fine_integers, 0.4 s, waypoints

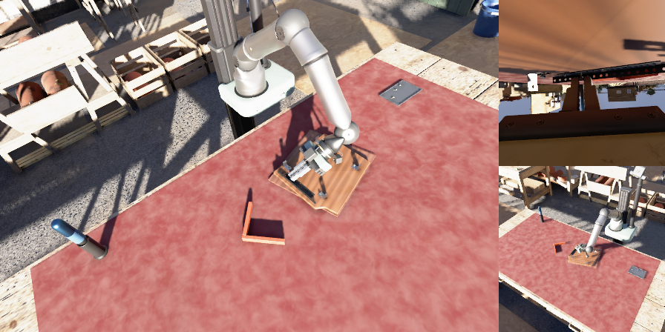R 567 -200 40, -22 -82 -53, 97 -25 -1, 6. Base. Camera 1000 -556 808, -57 27 -77, 58 80 -15
56714,-19951,3959,18405,14270,-10309,637,0,0,0

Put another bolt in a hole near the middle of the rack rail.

56714,-19951,3759,18529,14153,-10195,634,0,1,0
